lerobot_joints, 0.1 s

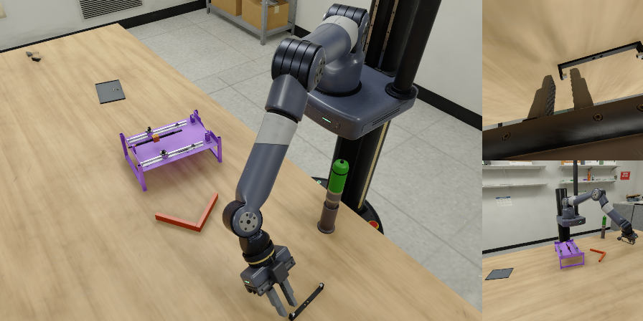R joints -25 85 43 51 50 74, 591 392 35, -8 62 -78, -99 -12 0, 23. Torso joints 590. Base. Camera 929 663 842, -45 -59 -67, -80 60 1
{"j1.pos": -24.8, "j2.pos": 85.4, "j3.pos": 43.4, "j4.pos": 50.9, "j5.pos": 50.4, "j6.pos": 74.2, "grip.pos": 21, "t1.pos": 589.6, "forward.pos": 0.0, "left.pos": 0.0, "turn_left.pos": 0.0}

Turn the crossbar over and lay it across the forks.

{"j1.pos": -25.1, "j2.pos": 86.3, "j3.pos": 42.4, "j4.pos": 50.9, "j5.pos": 50.3, "j6.pos": 74.5, "grip.pos": 16, "t1.pos": 589.6, "forward.pos": 0.0, "left.pos": -0.1, "turn_left.pos": 0.0}
